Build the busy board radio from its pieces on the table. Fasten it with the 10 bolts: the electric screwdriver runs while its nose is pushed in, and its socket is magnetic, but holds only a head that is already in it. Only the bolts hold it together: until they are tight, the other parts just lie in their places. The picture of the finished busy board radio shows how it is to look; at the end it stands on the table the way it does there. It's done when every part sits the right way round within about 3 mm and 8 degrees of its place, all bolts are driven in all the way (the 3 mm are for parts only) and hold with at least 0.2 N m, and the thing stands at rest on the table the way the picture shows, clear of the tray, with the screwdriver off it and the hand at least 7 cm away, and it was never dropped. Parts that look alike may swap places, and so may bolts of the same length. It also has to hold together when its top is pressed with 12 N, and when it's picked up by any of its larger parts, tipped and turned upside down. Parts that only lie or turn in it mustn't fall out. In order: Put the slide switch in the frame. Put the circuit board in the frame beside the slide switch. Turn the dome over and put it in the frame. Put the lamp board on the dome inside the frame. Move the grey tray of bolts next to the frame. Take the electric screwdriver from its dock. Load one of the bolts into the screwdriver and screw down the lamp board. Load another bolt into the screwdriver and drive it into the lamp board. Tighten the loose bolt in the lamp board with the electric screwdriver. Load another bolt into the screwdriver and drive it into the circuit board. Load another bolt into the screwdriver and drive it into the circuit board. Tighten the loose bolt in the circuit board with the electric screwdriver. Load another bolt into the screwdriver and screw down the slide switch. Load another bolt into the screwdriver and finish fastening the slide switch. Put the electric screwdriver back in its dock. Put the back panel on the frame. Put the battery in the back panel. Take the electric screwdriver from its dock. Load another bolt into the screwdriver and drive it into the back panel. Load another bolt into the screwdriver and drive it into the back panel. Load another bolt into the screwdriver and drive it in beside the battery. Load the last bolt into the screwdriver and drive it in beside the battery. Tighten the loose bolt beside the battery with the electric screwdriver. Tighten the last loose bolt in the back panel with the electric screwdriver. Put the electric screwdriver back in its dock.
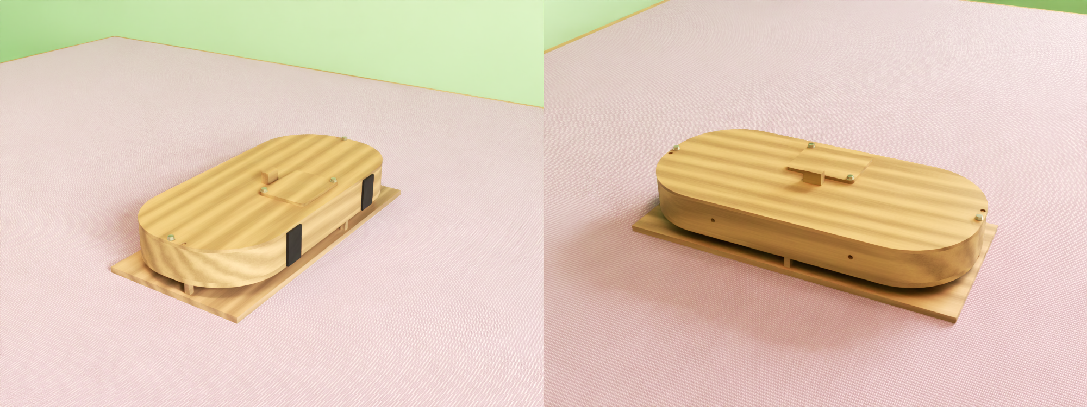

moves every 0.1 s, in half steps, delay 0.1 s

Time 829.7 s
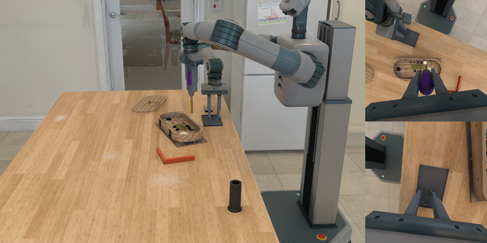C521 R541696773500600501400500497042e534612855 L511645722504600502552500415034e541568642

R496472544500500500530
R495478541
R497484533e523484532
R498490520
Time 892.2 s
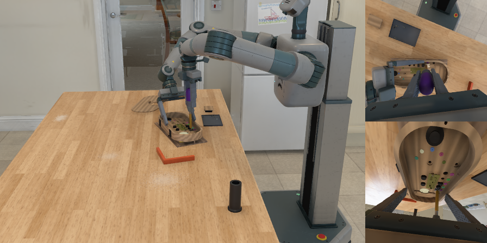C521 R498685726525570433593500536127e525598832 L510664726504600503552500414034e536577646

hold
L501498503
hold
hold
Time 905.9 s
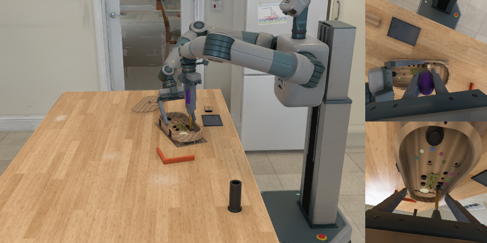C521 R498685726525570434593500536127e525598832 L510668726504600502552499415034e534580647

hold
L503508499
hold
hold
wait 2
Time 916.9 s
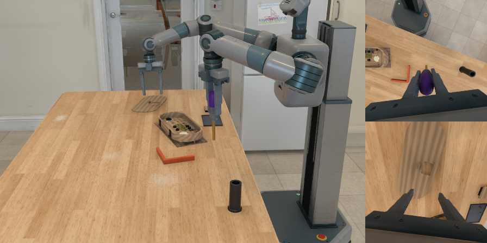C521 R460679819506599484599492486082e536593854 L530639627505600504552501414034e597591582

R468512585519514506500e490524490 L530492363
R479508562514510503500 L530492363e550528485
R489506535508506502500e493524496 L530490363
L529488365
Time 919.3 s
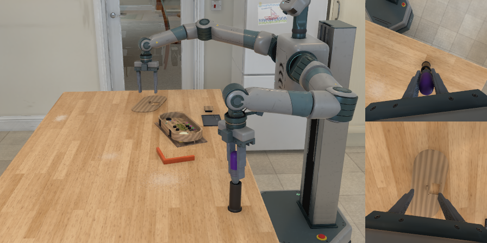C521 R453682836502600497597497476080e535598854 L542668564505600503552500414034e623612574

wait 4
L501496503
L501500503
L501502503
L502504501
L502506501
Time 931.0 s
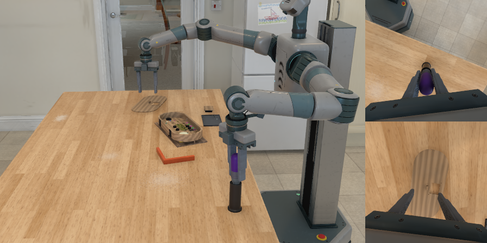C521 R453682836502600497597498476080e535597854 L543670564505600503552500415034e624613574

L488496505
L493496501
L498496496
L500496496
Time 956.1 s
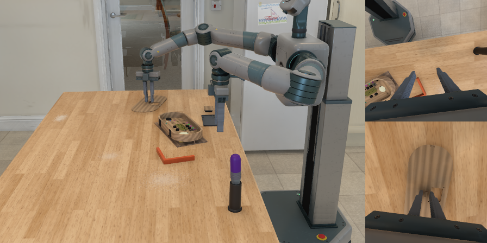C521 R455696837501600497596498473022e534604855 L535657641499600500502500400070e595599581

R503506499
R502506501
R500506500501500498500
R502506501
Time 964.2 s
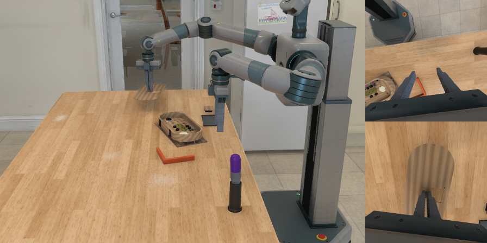C521 R457679834502600498599498485007e537595856 L535657641499600500502500400070e595599581

R541486440497434501500
R543488437497430501500
R546490436499428502500
R545492438499428502500e503488499
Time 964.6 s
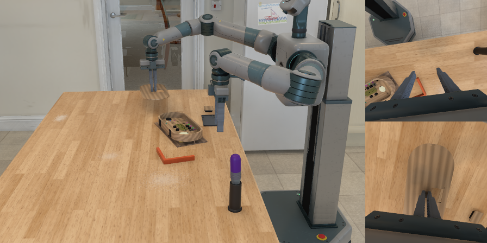C521 R463676824502600498598499521007e539592859 L535657641499600500502500400070e595599581

R544492440499430502500
R542490439497430501500
R544490440497430501500
R545490438497430501500
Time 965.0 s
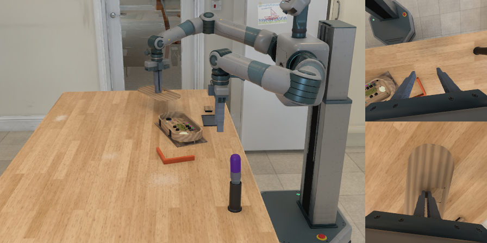C521 R470675814501600499582500558007e540589859 L535657641499600500502500400070e595599581

R547492437499430502500
R547492437499428502500
R547492437499428502500
R546492439500428500500e491494483
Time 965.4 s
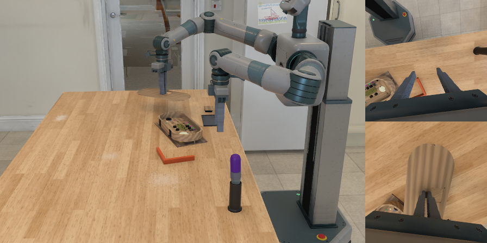C521 R477674803501600499552501585007e540589859 L535657641499600500502500400070e595599581

R546492439500430500500
R545492438500430500500
R543490437497430501500
R543490437497430501500
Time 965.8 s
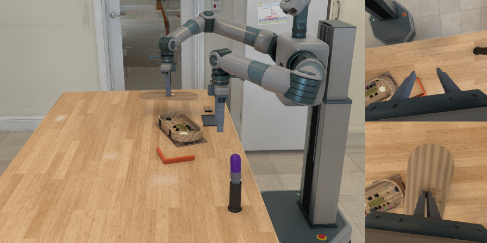C521 R484673793501600499514501599007e538587856 L535657641499600500502500400070e595599581

R545490438497430501500
R545490438500430500500e485494470
R544492440500430500500
R545490438500428500500
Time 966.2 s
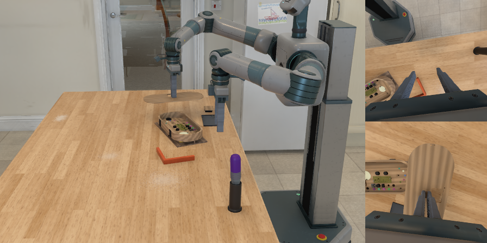C521 R491672782500600499474501596007e537587853 L535657641499600500502500400070e595599581

R545492438500428500500
R545492438499430502500
R544494440499430502500
R544492440497430501500e483498461
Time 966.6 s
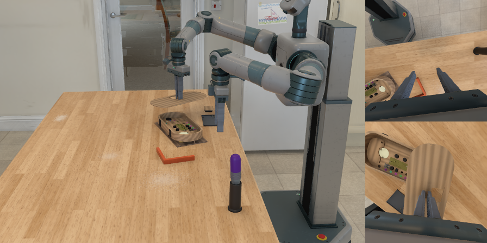C521 R498671772500600500437501578007e534586848 L535657641499600500502500400070e595599581

R545492438498428499500
R545490438500430500500
R545490438500430500500
R542492439500430500500
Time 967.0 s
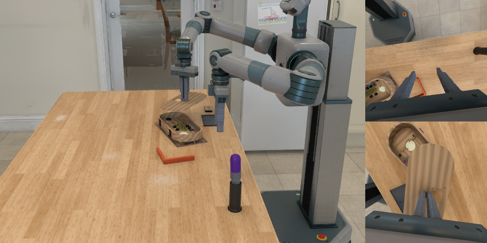C521 R505670761500600499412501547007e531586841 L535657641499600500502500400070e595599581

R542494439498430499500
R544492440498430499500
R544492440500430500500e484498447
R542496443499434502500
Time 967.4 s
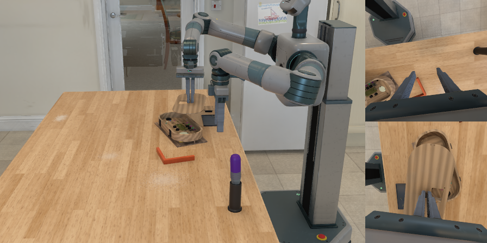C521 R511669751500600499400500508007e528586834 L535657641499600500502500400070e595599581

R539502448499440502500
R531518458500452500500
R524532470500464500500
R514546483
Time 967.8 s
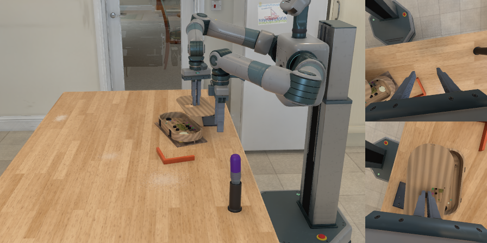C521 R517669742500600499404500473007e526587826 L535657640499600500502500400070e595599581

R509552492498490499500
R506546497
R504534500
R503520502
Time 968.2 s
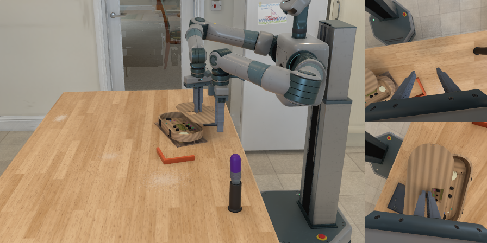C521 R519677739501600499406500465007e524592823 L535657641499600500502500400070e595599581

R501508503499500502500
hold
hold
hold
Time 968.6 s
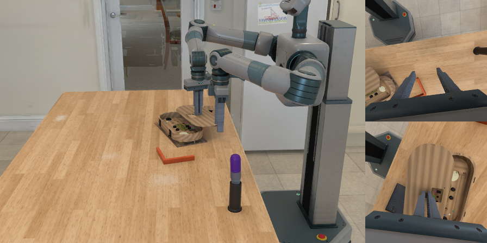C521 R519680739500600499407500464007e524594823 L535657641499600500502500400070e595599581

hold
hold
R503498502
hold
hold
R502498501
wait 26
R499498502
R491498500502498501500
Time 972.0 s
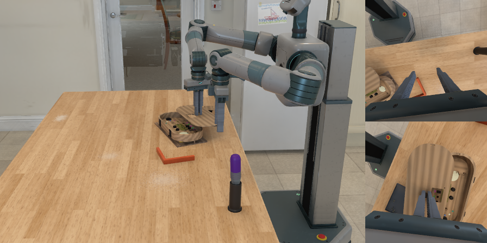C521 R519680739500600499407500464007e524594823 L535657641499600500502500400070e595599581

R480500495
R460502489
R444504484
R431504476e492510466
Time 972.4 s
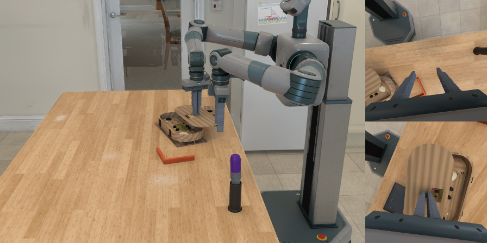C521 R516680739500600500407500464007e523594822 L535657641499600500502500400070e595599581

R425504474
R427506475
R436508479501498503500
R452510484
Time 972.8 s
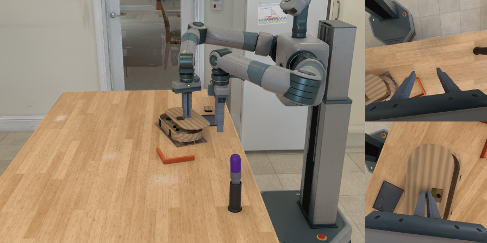C521 R504681734501600500407500464007e522596816 L535657641499600500502500400070e595599581

R467512490
R482512495
R492510498
hold
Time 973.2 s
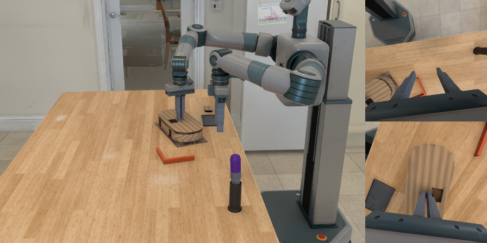C521 R497684732500600501407500463007e521599812 L535658641499600500502500400070e595599581

hold
hold
R502498504
hold
hold
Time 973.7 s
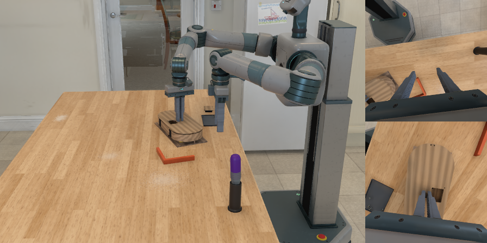C521 R497685732499600500407499463007e521599812 L535657641499600500502500400070e595599581

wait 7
R502498501
R502500501
R503502499500502500500
R504504500
R503504502
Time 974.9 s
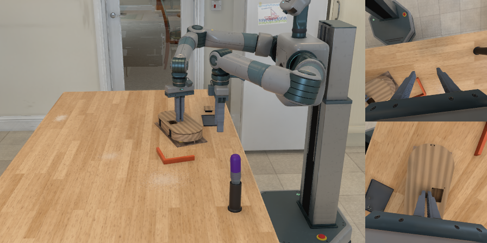C521 R497685732499600500407500463007e521599812 L535657641499600500502500400070e595599581

hold
R502502501
R502504501
R502504501
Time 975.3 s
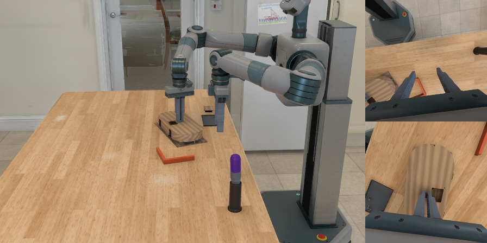C521 R497686732500600500407500464007e521600812 L535657641499600500502500400070e595599581

R502498501
hold
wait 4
R502498504500500500514
R502498504500500500510
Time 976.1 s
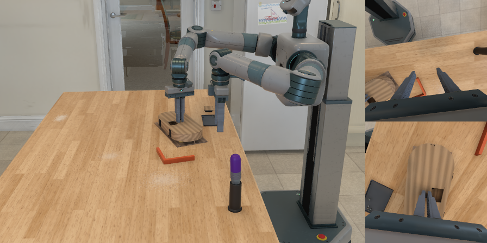C521 R497686732500600500407500464007e521600812 L535657641499600500502500400070e595599581

hold
hold
R502498501
hold
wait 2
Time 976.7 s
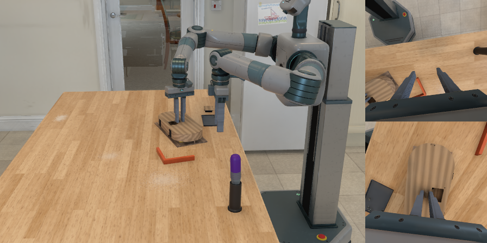C521 R497686732500600500407500464017e521600812 L535657641499600500502500400070e595599581

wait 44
R502494501
R502490501
R501480503
R502472504499500502516
R504458505
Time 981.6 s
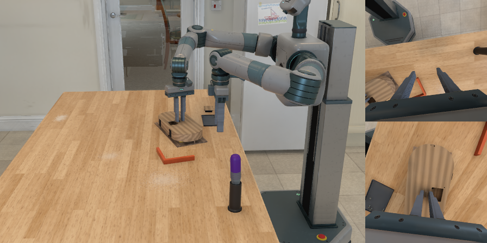C521 R497684732500600500407500464017e521599812 L535657641499600500502500400070e595599581

R506448506500498500530
R510444515500494500500
R517446530500486500508
R528462555500476500500
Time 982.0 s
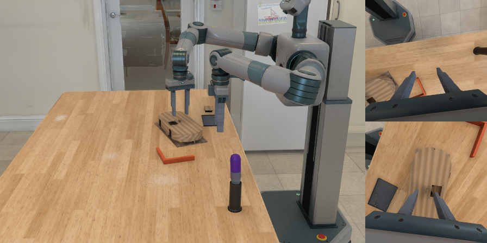C521 R498676733499600500407499462060e522595813 L535657640499600500502500400070e595599581

R539478577498466499508
R549496599498458499500
R556508615501452498509
R563514623501448498500e537508618
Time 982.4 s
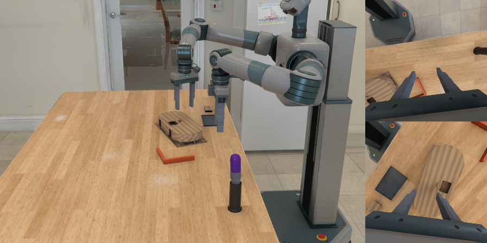C521 R504673746499600499417499445077e524593826 L535657641499600500502500400070e595599581

R567518625501446498508
R568516624501446498500
R570514623501446498508
R570516623501446498500e561514615
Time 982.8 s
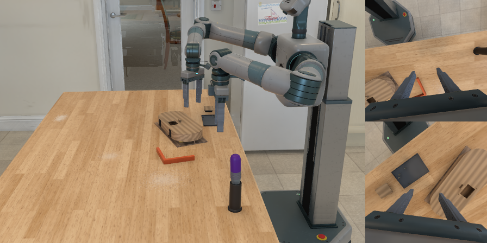C521 R515676766499600499437499422093e531594846 L535657641499600500502500400070e595600581

R570518623501446498508
R569520622501446498500
R568520624501446498508
R563518619501448498500
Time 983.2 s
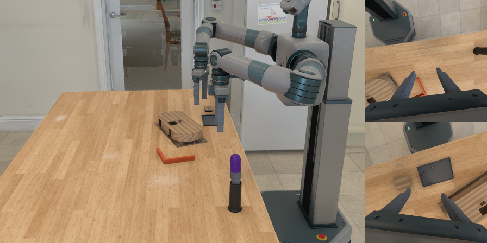C521 R526679785499600499464499407109e543597866 L535657641499600500502500400070e595599581

R558516609501452498500
R548512590501462498500e577514574
R538508567503472499500
R524504543503482499500
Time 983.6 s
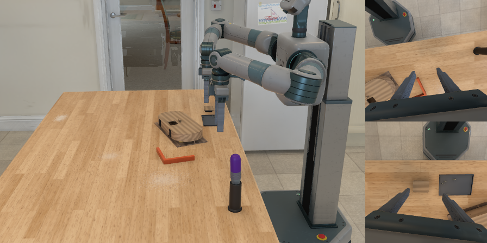C521 R535682803500600499489499401109e558601883 L535657641499600500502500400070e595599581

hold
hold
R503498502500500500500
hold
hold
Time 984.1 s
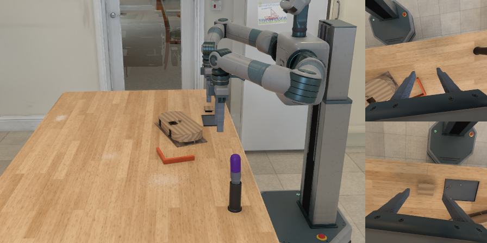C521 R537682806500600500495500400109e563602887 L535657641499600500502500400070e595599581

R502498501
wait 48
R502500501
R502506501
R500514500500500500487
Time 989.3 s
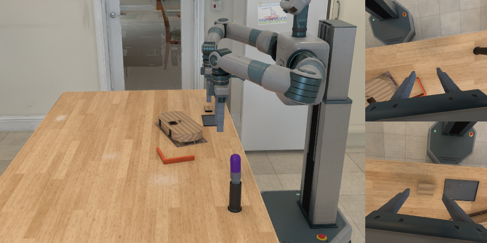C521 R537682806500600500495500400109e563602887 L535657641499600500502500400070e595599581

R500526500500498500500
R498536499500498500487
R500544500
R500542500500498500500
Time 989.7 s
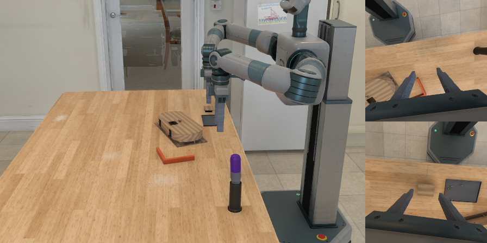C521 R536686806500600500495500400083e562604886 L535657641499600500502500400070e595599581

R501534498
R501524498
hold
hold
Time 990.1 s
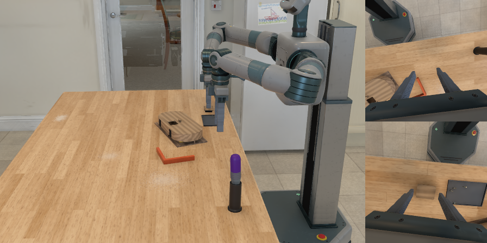C521 R536692806501600500496500400083e561607886 L535657641499600500502500400070e595599581

hold
hold
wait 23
R502500501500498500497
hold
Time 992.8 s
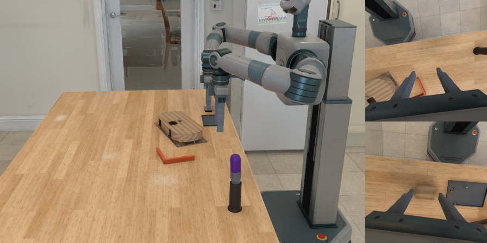C521 R536693806500600500496500400083e561608886 L535657641499600500502500400070e595599581

R501504503501500503497
R501506503
R501508503
R502510501500500500500
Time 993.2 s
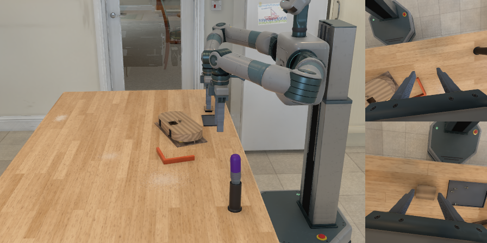C521 R536693806499600500496500400077e561608886 L535657641499600500502500400070e595599581

R502512501
R503512499
R502512501500500500503
R502512501
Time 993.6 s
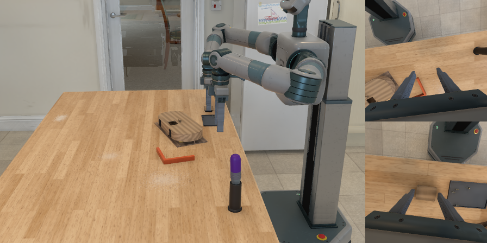C521 R536695806500600500496500400077e561609886 L535657641499600500502500400070e595599581

R502514501500500500497
R502514501
R502512501e496500495
R502510501
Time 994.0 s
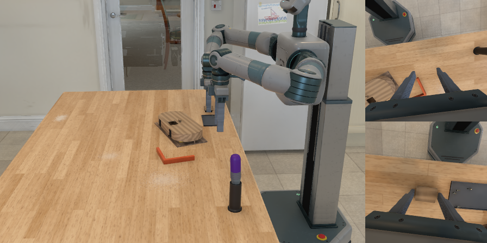C521 R536698806500600500496500400078e560610885 L535657641499600500502500400070e595599581

R502508501
R502506501
R502506501500500500503
R502506501
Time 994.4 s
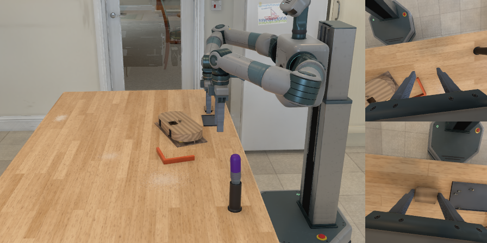C521 R536699806500600500497500400078e560610885 L535657641499600500502500400070e595600581

R503498499500500500497
hold
R502498501
hold
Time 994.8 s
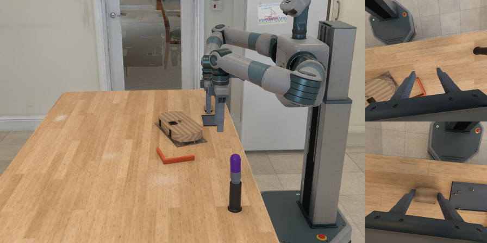C521 R536699806500600500497500400077e560610885 L535657641499600500502500400070e595600581

hold
hold
R500500500500500500503
hold
hold
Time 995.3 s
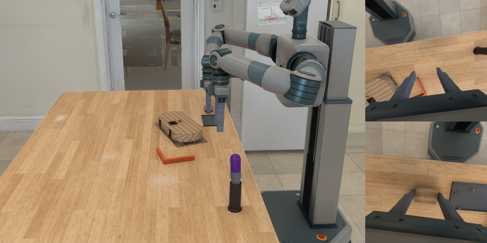C521 R536699806500600500497500400080e560610885 L535657641499600500502500400070e595600581

R502498501500500500497
hold
R502498501499500502497
hold
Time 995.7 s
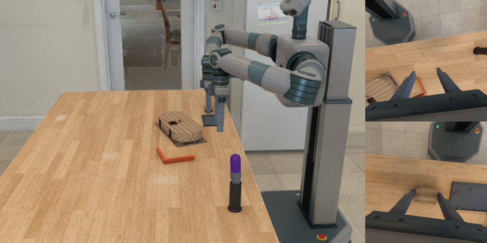C521 R536699806500600500497500400076e560610885 L535657641499600500502500400070e595600581

hold
R502496501500500500500
R503490499
R501482498
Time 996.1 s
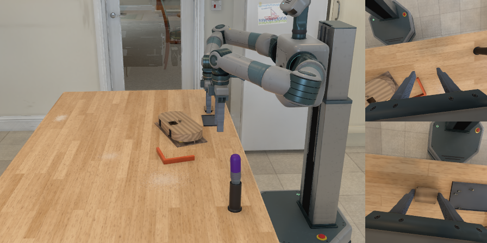C521 R536699806500600500497500400076e560610885 L535657641499600500502500400070e595600581

R503478499
R502482501
hold
hold
